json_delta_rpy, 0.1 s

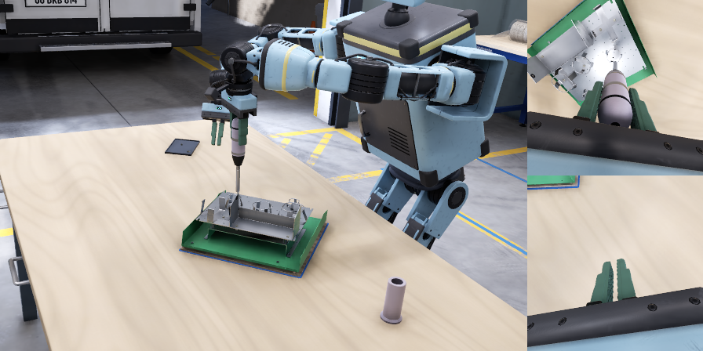R 488 -328 872, 26 41 -87, 85 -52 1, 8. L 593 58 1030, -5 -2 -100, 1 -100 2, 36. Base. Camera 1226 1378 1546, -44 -81 -39, -89 45 6

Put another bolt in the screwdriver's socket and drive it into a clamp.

{"right": {"position": {"x": 1.7, "y": -21.8, "z": -4.2}, "rotation": {"roll": -2.2, "pitch": 1.4, "yaw": 0.6}, "grip": 0.16}, "left": {"position": {"x": -0.1, "y": 1.0, "z": -5.5}, "grip": 0.00}}
